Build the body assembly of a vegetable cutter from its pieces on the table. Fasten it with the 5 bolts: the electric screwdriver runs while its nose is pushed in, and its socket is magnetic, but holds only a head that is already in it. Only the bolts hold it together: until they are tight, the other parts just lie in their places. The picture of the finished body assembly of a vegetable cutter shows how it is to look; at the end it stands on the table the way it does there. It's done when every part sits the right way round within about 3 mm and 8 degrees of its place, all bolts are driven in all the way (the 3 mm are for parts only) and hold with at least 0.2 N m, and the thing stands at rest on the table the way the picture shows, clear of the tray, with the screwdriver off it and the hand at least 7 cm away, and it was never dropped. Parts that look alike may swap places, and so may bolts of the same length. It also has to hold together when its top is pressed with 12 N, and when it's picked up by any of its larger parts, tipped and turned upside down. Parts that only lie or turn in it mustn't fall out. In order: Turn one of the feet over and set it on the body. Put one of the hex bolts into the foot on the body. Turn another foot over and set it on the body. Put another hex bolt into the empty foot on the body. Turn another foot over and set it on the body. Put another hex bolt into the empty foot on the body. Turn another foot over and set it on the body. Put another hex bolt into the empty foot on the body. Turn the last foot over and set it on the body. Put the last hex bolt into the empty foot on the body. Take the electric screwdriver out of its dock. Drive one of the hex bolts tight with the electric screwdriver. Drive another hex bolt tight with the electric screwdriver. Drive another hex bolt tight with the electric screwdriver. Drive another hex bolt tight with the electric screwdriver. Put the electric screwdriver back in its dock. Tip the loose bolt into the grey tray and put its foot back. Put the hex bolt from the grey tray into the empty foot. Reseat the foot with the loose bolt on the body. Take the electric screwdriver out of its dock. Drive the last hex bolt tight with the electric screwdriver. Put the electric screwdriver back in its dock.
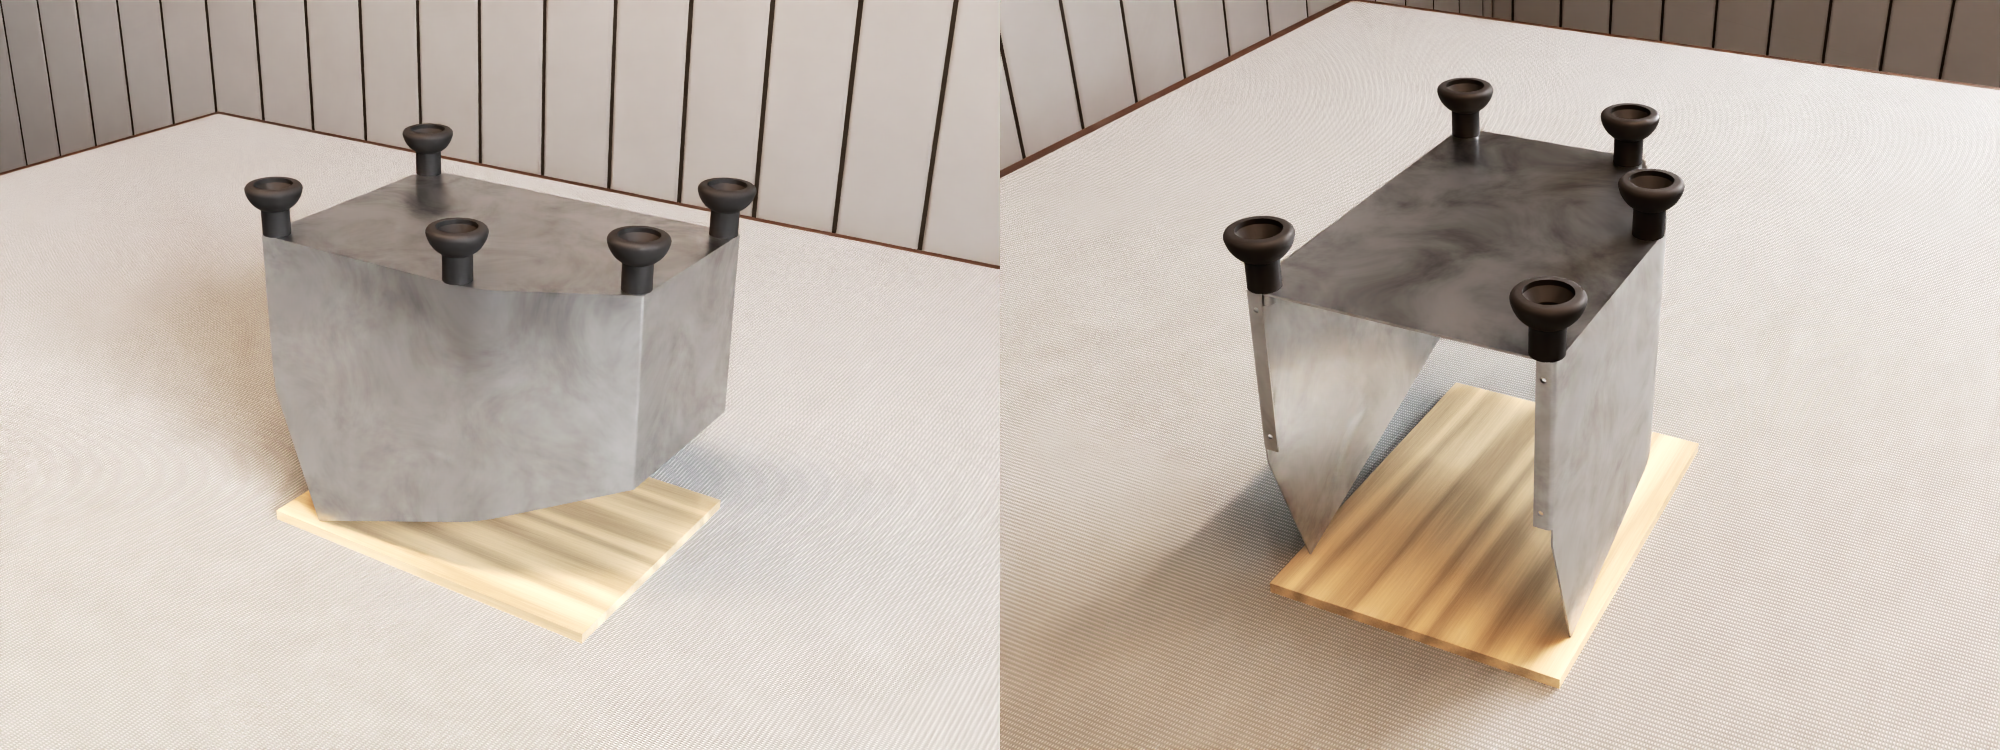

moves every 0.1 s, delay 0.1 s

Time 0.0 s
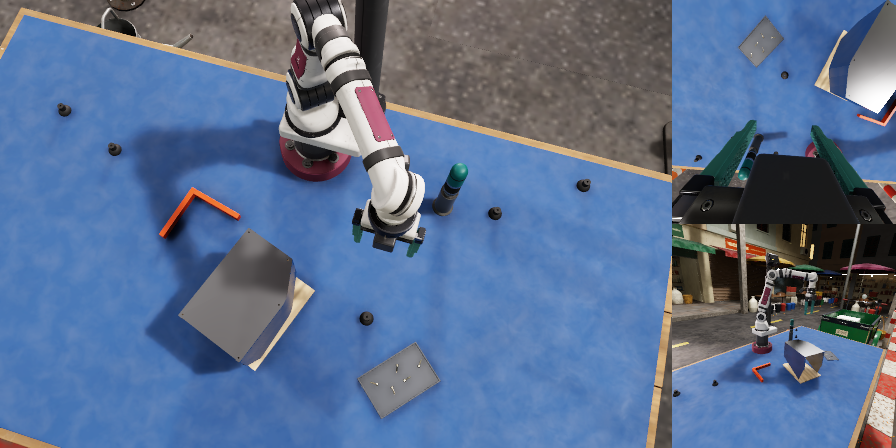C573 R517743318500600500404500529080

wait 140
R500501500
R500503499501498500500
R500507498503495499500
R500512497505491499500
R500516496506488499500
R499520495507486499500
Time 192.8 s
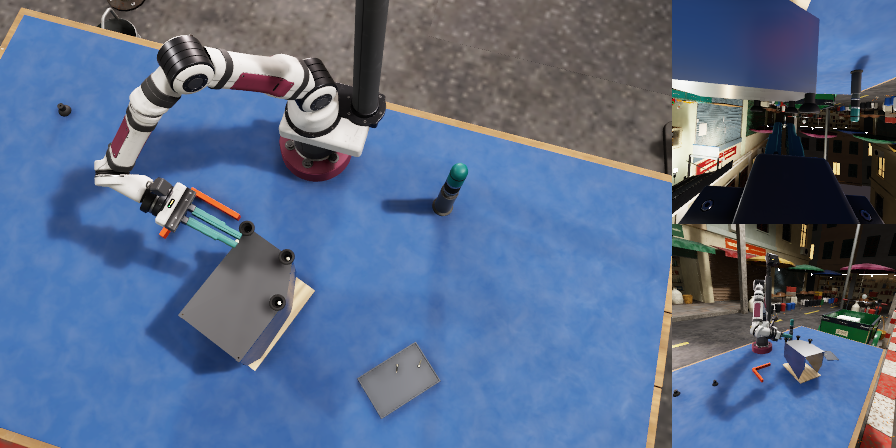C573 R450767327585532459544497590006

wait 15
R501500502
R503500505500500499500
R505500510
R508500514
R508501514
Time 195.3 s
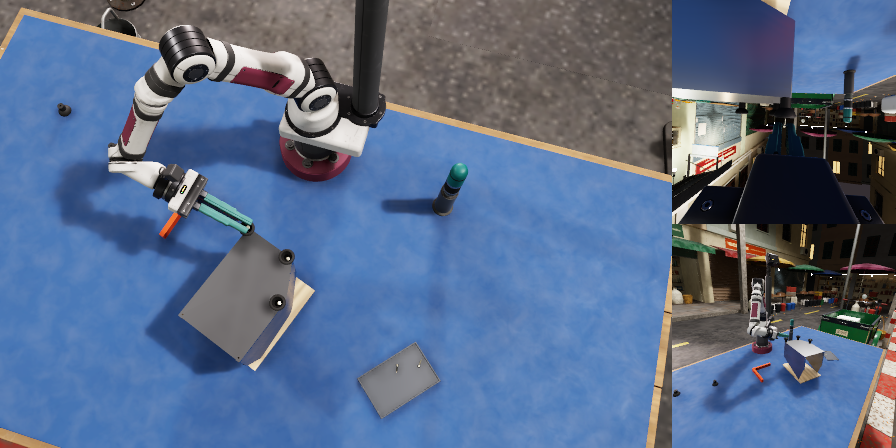C573 R455769334586531459544496589006

hold
R500501500
hold
hold
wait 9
R499500499501500499500
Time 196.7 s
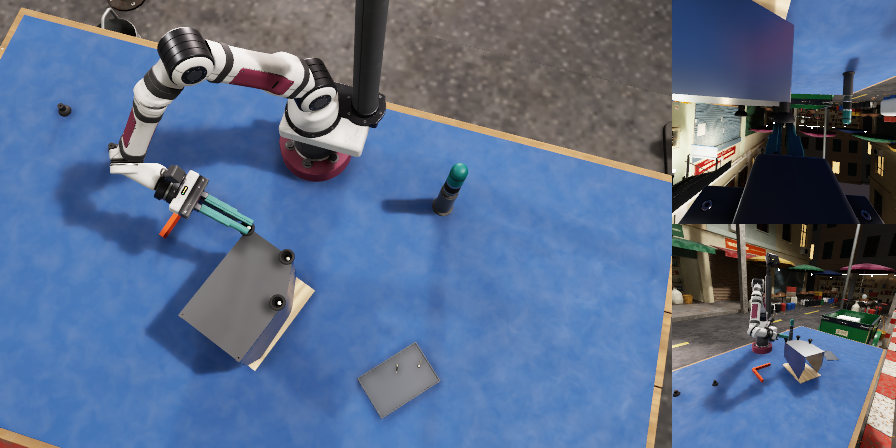C573 R455771334586532459544496590006

R499500499503500498500
hold
R500500500
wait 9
R500500500500500500514
hold
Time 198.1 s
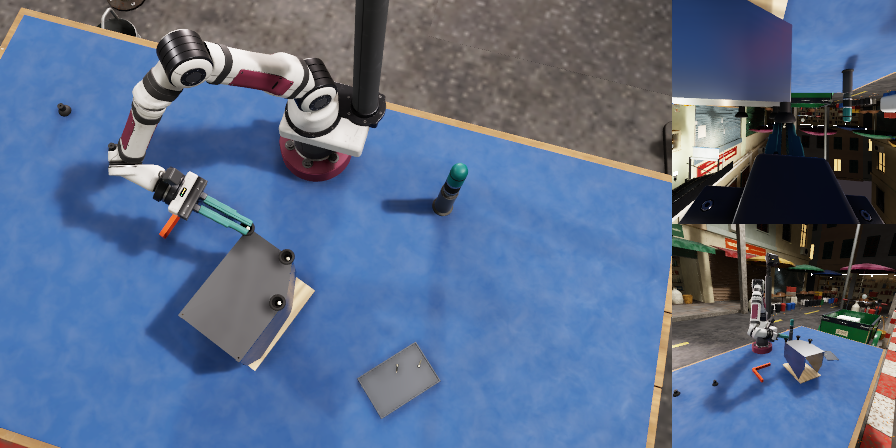C573 R455771334586531460544493589006

hold
hold
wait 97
R500498500
R499496500
R497494500500501500500
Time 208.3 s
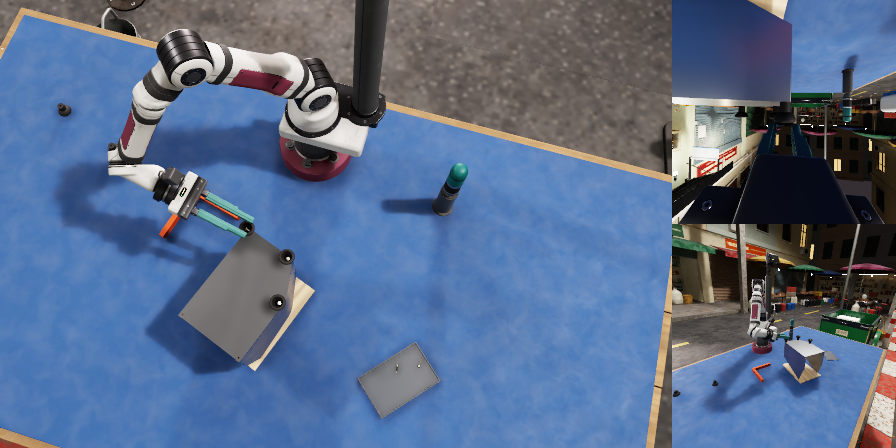C573 R455770334586531460544493589020

R493491500500502501500
R484493502500504501500
R474498504501507502500
R465505506501509503500
R458512508501510504500
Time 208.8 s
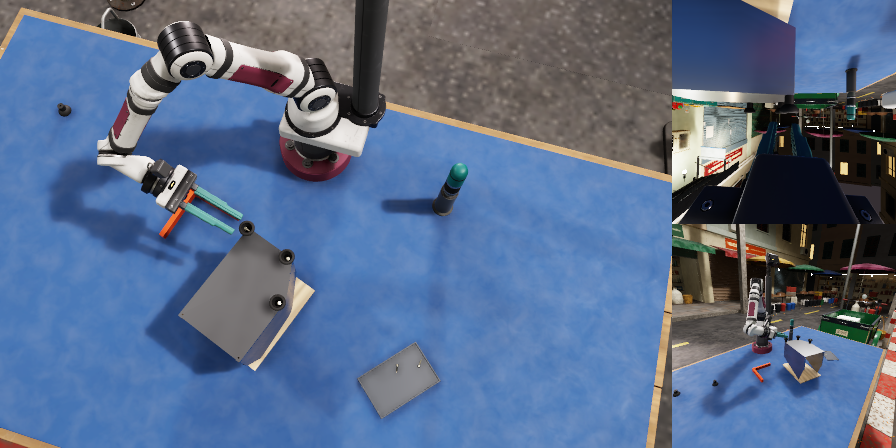C573 R448767335583533455550493586020

R454516511502511504500
R453518516502512504532
R454519520502513504500
R455518522502513504500
R456518524502513504500
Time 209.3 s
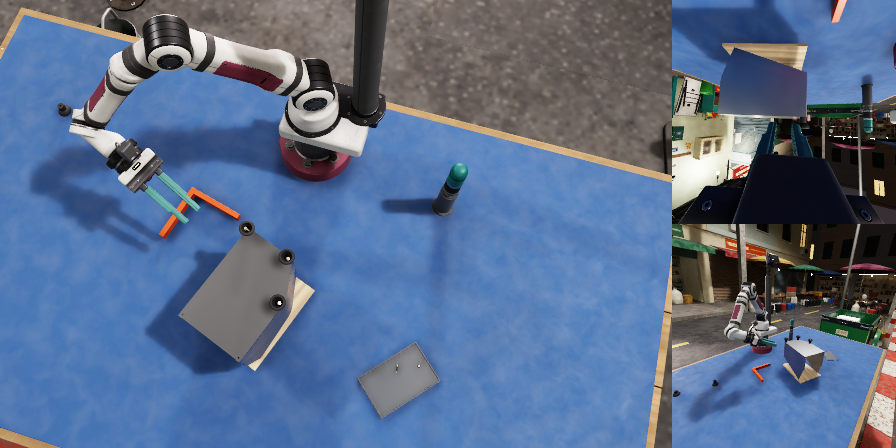C573 R424775343570539440567495574029

R457519525502512504500
R459520528503513504500
R461521530503513503500
R462521531503513503500
R463521532503514504500
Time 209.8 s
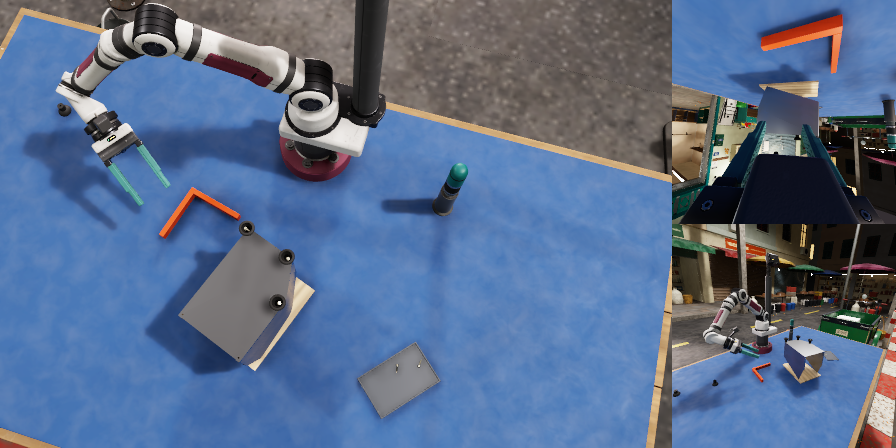C573 R402785357552545428582496557052

R463521534504515504500
R464522535504515503500
R466523537504515503500
R469524538504516503500
R471524538504517503500
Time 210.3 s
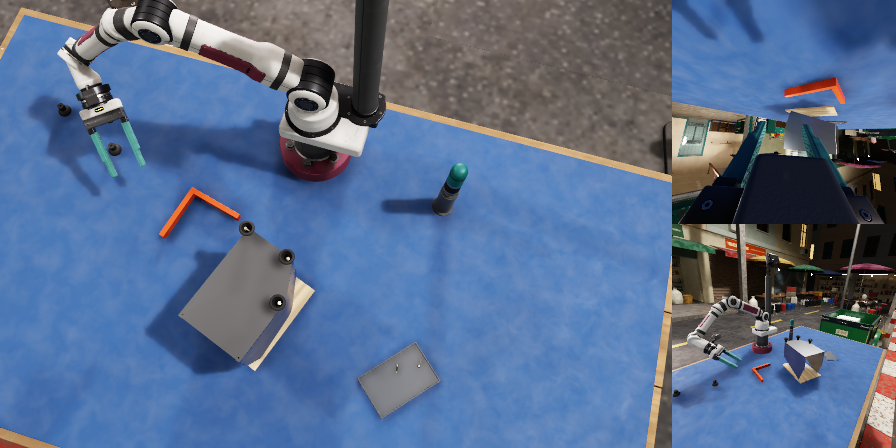C573 R383796376530551420594498534052

R472525537504517502500
R473524534504516502500
R475521529504514502500
R479515521503510501500
R485510513502507501500
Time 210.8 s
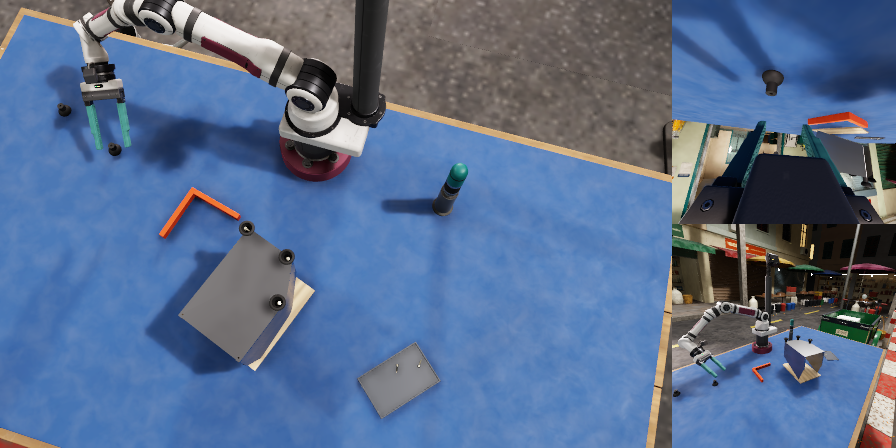C573 R369808395506557418600499507052

R492506507
R497503503501502500500
R499501500501501500500
hold
hold
